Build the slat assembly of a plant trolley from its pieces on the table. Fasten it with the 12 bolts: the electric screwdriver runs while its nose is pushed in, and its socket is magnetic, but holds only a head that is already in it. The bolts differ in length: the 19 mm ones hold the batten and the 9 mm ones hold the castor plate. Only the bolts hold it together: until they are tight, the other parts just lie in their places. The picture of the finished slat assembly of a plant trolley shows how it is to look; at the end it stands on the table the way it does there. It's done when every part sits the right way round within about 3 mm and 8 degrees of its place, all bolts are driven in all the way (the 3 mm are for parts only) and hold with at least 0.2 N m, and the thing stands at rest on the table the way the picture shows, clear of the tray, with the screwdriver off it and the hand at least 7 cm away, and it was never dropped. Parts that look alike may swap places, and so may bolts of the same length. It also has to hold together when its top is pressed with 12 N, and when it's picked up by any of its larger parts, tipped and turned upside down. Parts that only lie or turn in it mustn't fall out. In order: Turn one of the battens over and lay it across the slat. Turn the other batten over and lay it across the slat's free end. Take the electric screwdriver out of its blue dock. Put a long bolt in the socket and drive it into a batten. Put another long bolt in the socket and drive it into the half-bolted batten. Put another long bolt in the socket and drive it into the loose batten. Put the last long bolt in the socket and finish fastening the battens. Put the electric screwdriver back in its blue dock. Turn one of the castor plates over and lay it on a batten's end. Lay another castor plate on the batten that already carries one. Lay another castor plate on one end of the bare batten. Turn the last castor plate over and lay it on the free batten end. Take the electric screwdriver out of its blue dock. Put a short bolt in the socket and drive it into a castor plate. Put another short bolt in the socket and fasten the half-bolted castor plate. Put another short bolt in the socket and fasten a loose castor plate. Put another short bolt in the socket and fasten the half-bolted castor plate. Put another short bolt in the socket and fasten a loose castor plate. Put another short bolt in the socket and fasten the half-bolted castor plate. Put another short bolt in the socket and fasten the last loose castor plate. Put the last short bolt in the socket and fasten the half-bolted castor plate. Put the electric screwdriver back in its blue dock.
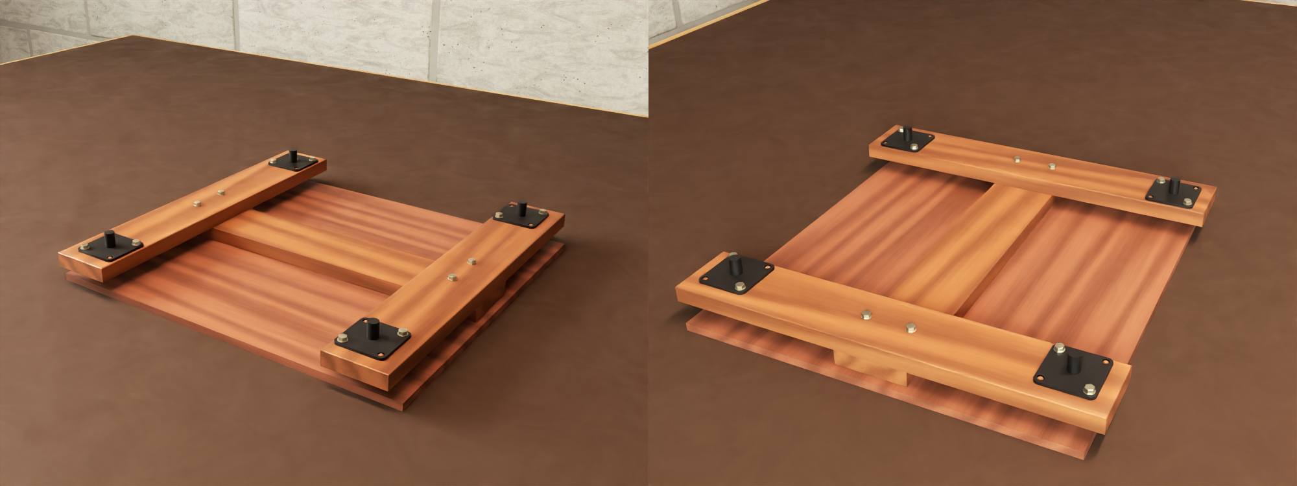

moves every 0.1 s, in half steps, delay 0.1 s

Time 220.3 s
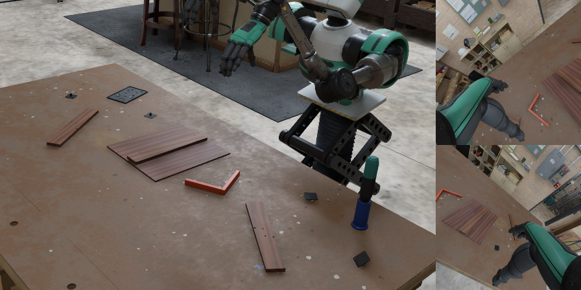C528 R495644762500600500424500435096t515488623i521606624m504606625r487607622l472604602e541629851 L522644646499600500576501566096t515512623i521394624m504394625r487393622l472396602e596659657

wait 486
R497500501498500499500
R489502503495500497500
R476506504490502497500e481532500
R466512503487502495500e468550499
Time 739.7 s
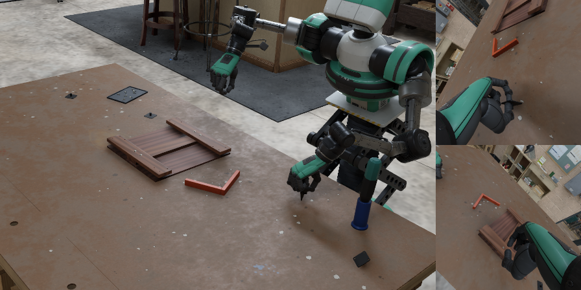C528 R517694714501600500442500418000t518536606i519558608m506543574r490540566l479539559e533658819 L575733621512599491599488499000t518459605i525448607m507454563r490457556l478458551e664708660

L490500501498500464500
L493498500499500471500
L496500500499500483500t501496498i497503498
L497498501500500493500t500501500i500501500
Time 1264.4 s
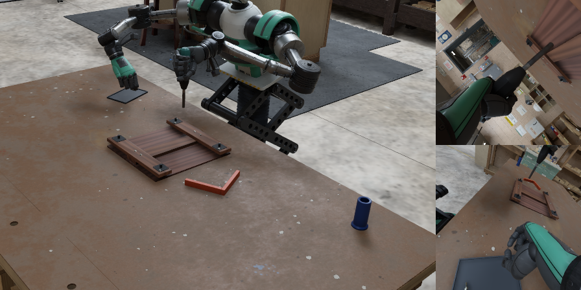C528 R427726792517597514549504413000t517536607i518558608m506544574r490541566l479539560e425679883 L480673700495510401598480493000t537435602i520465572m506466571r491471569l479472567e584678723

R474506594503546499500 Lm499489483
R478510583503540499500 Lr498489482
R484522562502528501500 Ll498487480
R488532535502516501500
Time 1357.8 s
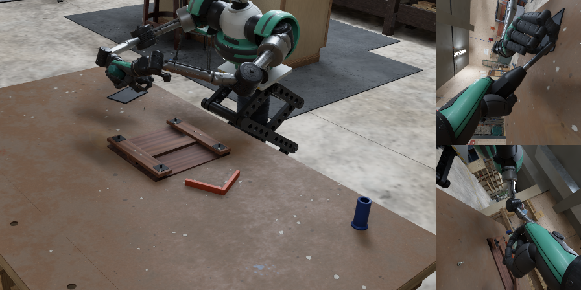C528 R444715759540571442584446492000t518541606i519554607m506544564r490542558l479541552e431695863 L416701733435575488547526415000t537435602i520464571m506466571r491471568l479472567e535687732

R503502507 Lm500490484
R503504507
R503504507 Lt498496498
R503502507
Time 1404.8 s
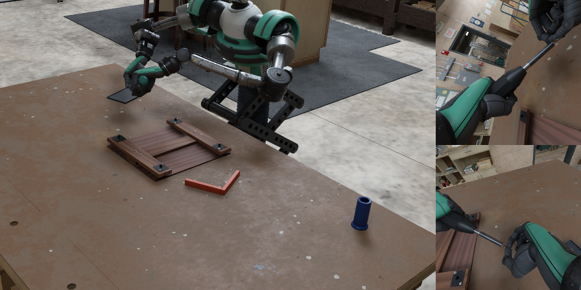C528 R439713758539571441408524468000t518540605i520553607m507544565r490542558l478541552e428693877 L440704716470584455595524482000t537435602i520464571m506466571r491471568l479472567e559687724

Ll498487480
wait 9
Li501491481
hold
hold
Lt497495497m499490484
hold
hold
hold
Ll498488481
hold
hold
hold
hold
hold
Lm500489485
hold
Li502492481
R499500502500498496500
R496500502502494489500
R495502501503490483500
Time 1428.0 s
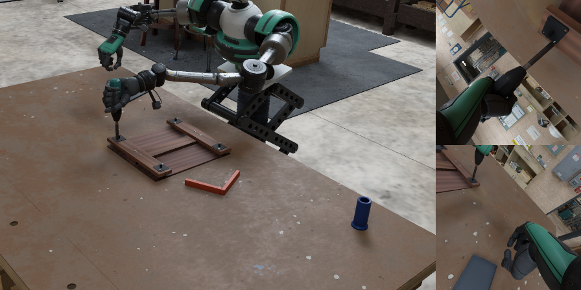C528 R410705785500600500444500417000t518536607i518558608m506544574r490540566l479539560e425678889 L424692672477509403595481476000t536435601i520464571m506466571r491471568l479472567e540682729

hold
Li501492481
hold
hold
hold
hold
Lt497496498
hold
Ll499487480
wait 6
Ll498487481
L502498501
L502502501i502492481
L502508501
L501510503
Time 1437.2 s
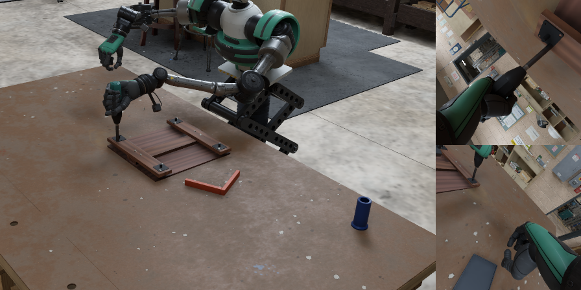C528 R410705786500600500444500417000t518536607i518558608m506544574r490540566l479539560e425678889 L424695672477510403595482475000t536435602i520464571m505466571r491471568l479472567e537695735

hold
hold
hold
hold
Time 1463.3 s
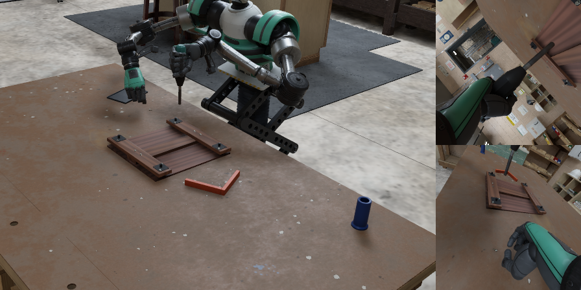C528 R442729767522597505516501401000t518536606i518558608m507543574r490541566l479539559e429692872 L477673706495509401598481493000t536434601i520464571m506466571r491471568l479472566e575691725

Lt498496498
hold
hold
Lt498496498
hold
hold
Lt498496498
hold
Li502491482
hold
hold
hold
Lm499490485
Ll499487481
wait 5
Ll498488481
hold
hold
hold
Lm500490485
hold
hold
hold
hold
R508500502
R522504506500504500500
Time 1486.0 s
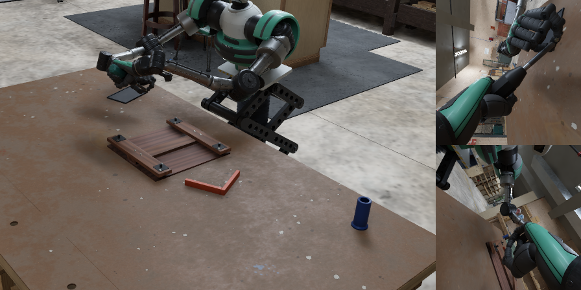C528 R446716761543567440583444497000t519540606i520553607m507545565r490542557l479541552e437705862 L416701732435575487547526416000t536435602i520464571m505466571r491471568l479472566e533695737

R503500502510514515500 Lm500489485
R502500501510514515500
R502500501510514515500
R502498501508514514500
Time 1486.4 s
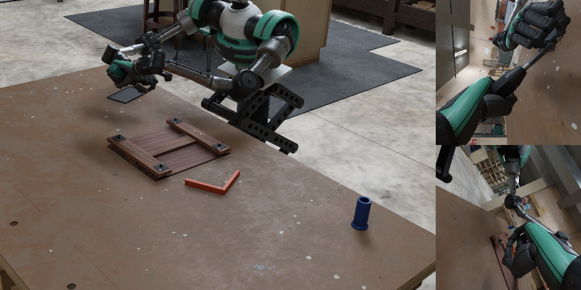C528 R446716761529575441587454484000t519540606i520553607m507545565r490542557l479541552e435704867 L416701732435575487547526416000t536435602i520464571m505466571r491471568l479472566e533695737

R501496503508514514500i500496498 Lr499489484l498488481
R500496500510514515500e486480515
R501498498510514515500
R503498499511514513500
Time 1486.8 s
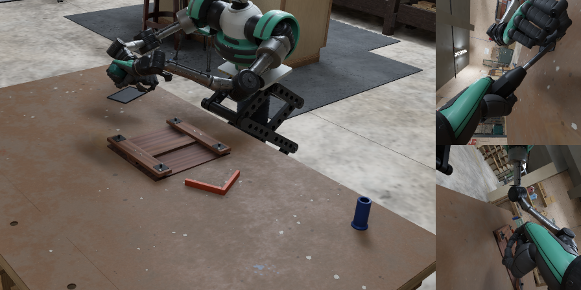C528 R445717761514582444589465472000t519540606i519553607m507545565r490542557l479541552e433702871 L416701733435575487547526416000t536435602i520464571m505466571r491471568l479472566e533695737

R504498500511514513500
R504498500510514515500
R502498501510514515500
R502498501510514515500
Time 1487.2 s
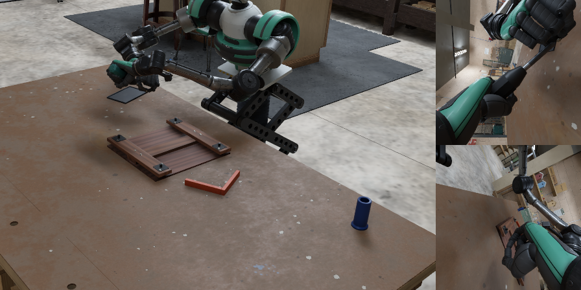C528 R445717761500586450589477461000t519540606i519553607m507545565r490542557l479541552e431698872 L416701732435575487547526416000t536435602i520464571m505466571r491471568l479472566e533695737

R502496501510514515500
R502496501507512511500
R502496501503506507500
R502496501
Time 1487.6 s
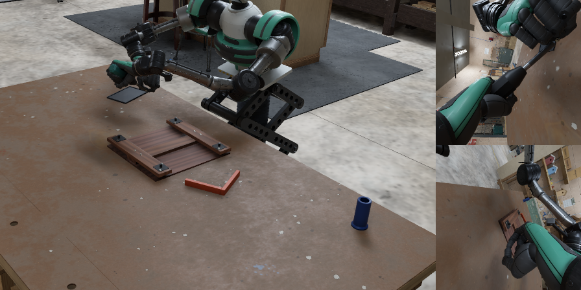C528 R445717761487589456586489451000t519540606i519553607m507545565r490542557l479541552e429695872 L416701732435575487547526416000t536435602i520464571m505466571r491471568l479472566e533695737

hold
hold
Rt499502499 Lm500489486l499487481
hold
hold
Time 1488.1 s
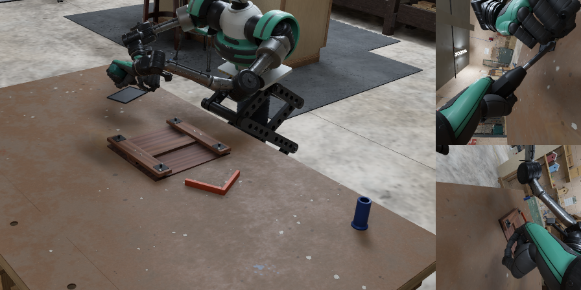C528 R445716761486589457586490450000t519540606i519553607m507545565r490542557l479541552e429695872 L416701732435575487547526416000t536435602i520464571m505466571r491471568l479472566e533695737

hold
hold
hold
hold
Ll498488481
hold
hold
Lr498489483
Lm500490485
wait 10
R500498500502500501500
R499498497502502504500 Lr499489484
R499496495502504504500
R499494495502504504500
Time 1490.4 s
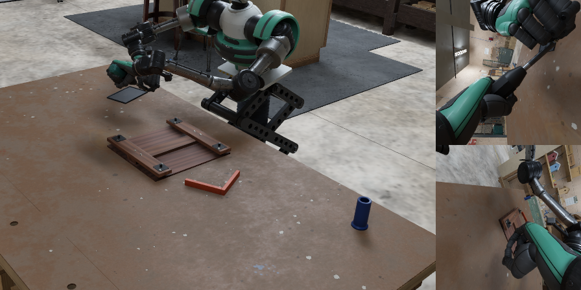C528 R444716761484589458586491450000t518540606i519553607m507545565r490542557l479541552e429694872 L416701732435575486547526416000t536435602i520464571m506466571r491471568l479472566e533695737

R498494496502504504500
Ll499487481
hold
hold
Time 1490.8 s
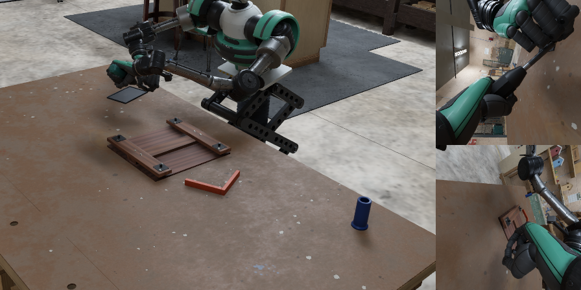C528 R444716760482589459585494448000t518540606i519553607m507545565r490542557l479541552e429693870 L416701732435575487547526416000t536435602i520464571m506466571r491471568l479472566e533695737

hold
hold
hold
Ll498487481
hold
hold
R503498499
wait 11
R501498503
hold
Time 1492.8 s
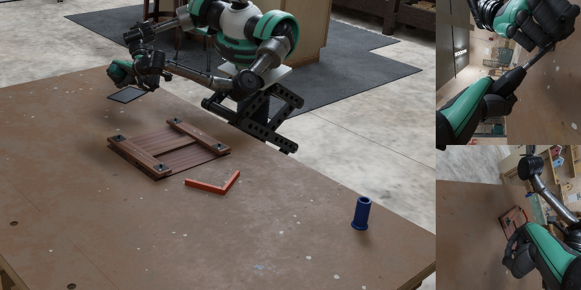C528 R444716760481589459585494448000t518540606i519553607m507545565r490542557l479541552e429693870 L416701732435575487547526416000t536435602i520464571m506466571r491471568l479472566e533695737

hold
Lm499490484l498488481
Lr499489483
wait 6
R500496500 Lm500490485
R499494497
R499494497498498499500
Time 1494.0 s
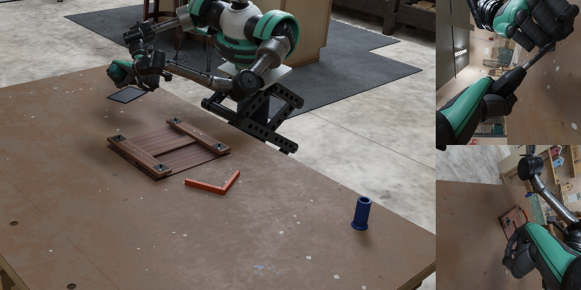C528 R444715760482589459585494448000t518540606i519553607m507545565r490542557l479541552e429693870 L416701732435575487547526416000t536435602i520464571m505466571r491471568l479472566e533695737

R498496499498496496500 Ll498487481
R500498500500500500500
R502498501505508508500
R502498501
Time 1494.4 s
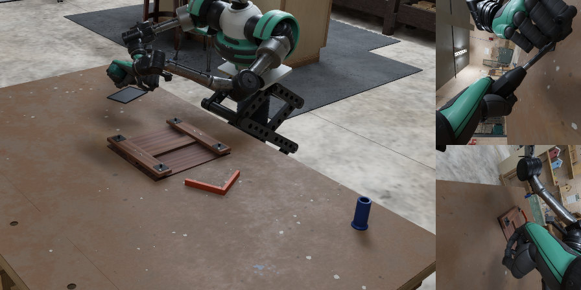C528 R444715759483589459585493449000t518540606i519553607m507545565r490542557l479541552e429693870 L416701732435575486547526416000t536435602i520464571m505466571r491471568l479472566e533695737

R499498502500500500500
R499500502498496496500
R501500503
R502502504 Ll499487481
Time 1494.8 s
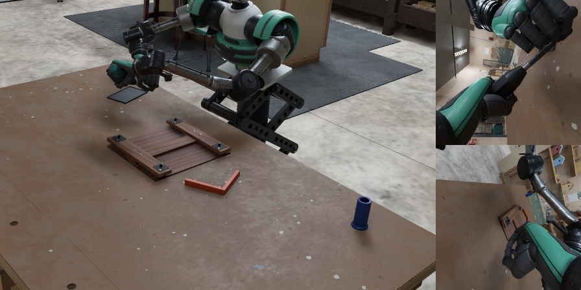C528 R444715760481590460585494447000t518540606i519553607m507545565r490542557l479541552e429693870 L416701733435575486547526416000t536435602i520464571m505466571r491471568l479472566e533695737

R504502505
R506502506 Lr498489484
R504502505
R504502505
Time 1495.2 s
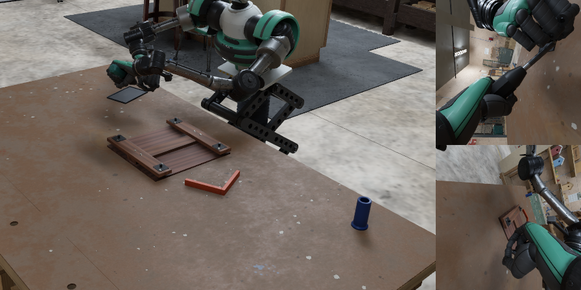C528 R444716760481590460585494447000t518540606i519553607m507545565r490542557l479541552e429693870 L416701732435575487547526416000t536435602i520464571m505466571r491471568l479472566e533695737

R504502505 Ll498487481
hold
R502500501
hold
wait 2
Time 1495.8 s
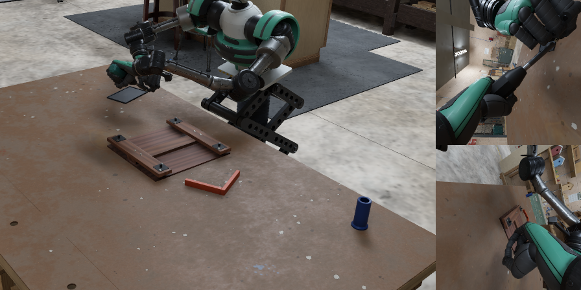C528 R445716761481590460585494447000t518540606i519553607m507545565r490542557l479541552e429694871 L416701732435575487547526416000t536435602i520464571m505466571r491471568l479472566e533695737

hold
hold
hold
hold
hold
Lr499489483
hold
hold
hold
hold
Lm500489485
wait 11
Lr499489484
hold
hold
R500498500
R498498499
R496496495501500503500 Ll497488482
R496494495501502503500
R499494497
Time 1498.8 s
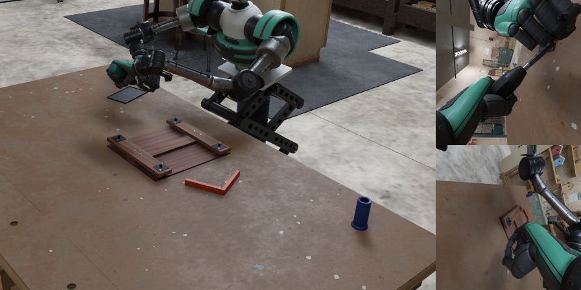C528 R444716760481590460585495447000t518540606i519553607m507545565r490542557l479541552e429693871 L416701733435575487547526416000t536435602i520464571m506466571r491471568l479472566e533695737

Ll498488481
hold
hold
Ll498487481
Ll499487481
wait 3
Ll498488481
R501496498
R502494497
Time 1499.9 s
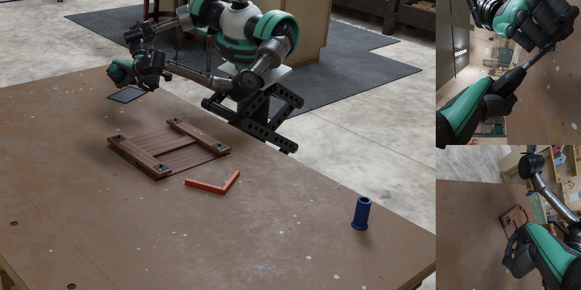C528 R444715760480590460584495447000t518540606i519553607m507545565r490542557l479541552e429693870 L416701732435575487547526416000t536435602i520464571m506466571r491471568l479472567e533695737

R502494497498496496500
R498498499495492492500
R497498501493490489500
R497498501491488488500e503508507
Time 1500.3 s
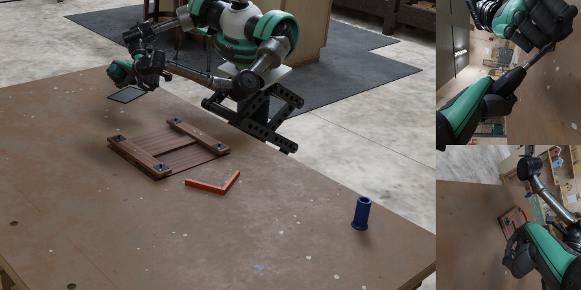C528 R444715759483589458586492449000t518540606i519553607m507545565r490542557l479541552e429694869 L416701732435575487547526416000t536435602i520464571m506466571r491471568l479472567e533695737

R499500502496496495500i501496497
R502500501505508508500
R503500499510514515500
R503498499510516518500 Lr498489483
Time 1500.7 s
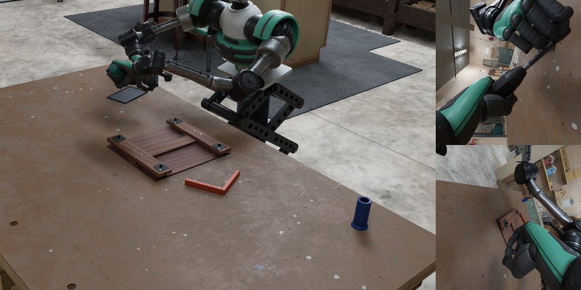C528 R444715759487589456586489451000t518540606i519553607m507545565r490542557l479541552e429694870 L416701733435574486547526416000t536435602i520464571m506466571r491471568l479472567e533695737

R503498499510516518500
R503496499511516516500
R503496502507508509500
R502496501498496496500
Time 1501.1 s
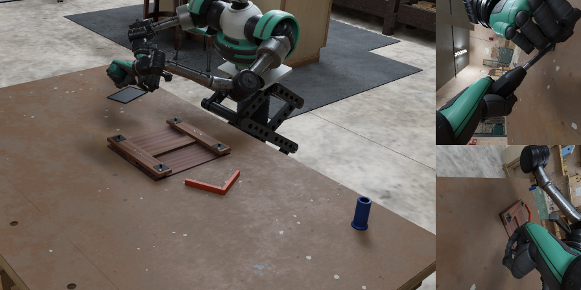C528 R443715759471590466581503441000t518540606i519553607m507545565r490542557l479541552e428690868 L416701732435574486547526416000t536435602i520464571m506466571r491471568l479472567e533695737

R501498503493490489500 Ll499488480
R499498502491488488500
R499500502493492491500 Lm500489486
R501500503498496496500
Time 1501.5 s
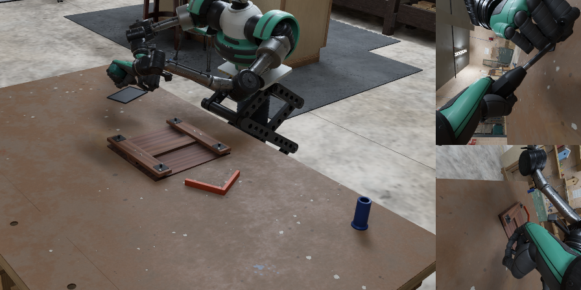C528 R444715759478590462583497445000t518540606i519553607m507545565r490542557l479541552e428691869 L416701733435575487547526416000t536435602i520464571m506466571r491471568l479472566e533695737

R502500504
R504502505
R504504505
R504504505
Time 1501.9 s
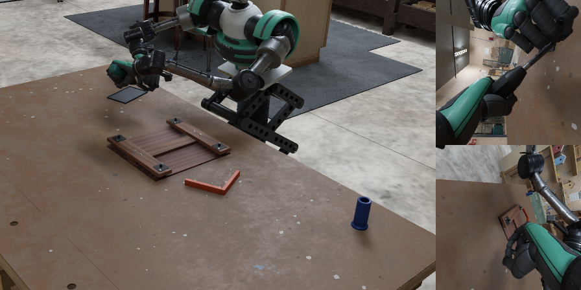C528 R444715759480590460584495446000t517540606i519553607m507545565r490542557l479541552e429692870 L416701733435575486547526416000t536435602i520464571m506466571r491471568l479472566e533695737

R504502505 Lr499489484
R504500505t500502500
R502502504t500503499i500499500
hold
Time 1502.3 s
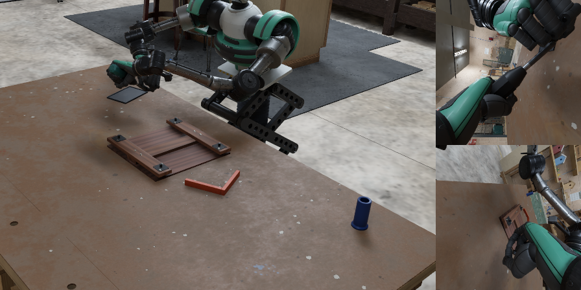C528 R444716760480590461584496446000t518541605i520551606m507545565r490542557l479541552e429692871 L416701732435574486547526416000t536435602i520464571m506466571r491471568l479472566e533695737

R500496500 Ll498488481
Ri500498500
Lm500490485
R502500501
